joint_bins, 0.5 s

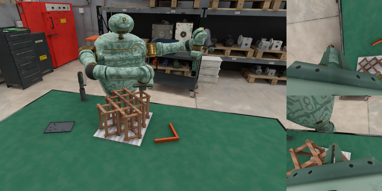R joints 100 4 -82 62 -102 134 31, 455 28 194, -68 18 -71, 26 97 0, 6. L joints 124 76 -86 106 159 -145 124, 440 419 274, 0 0 -100, 56 -83 0, 26. Torso joints 218. Base. Camera 1312 -309 628, -82 33 -47, 37 93 2

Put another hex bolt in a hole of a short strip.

127 127 128 127 128 127 128 1 128 128 128 128 128 128 128 61 128 128 128 128
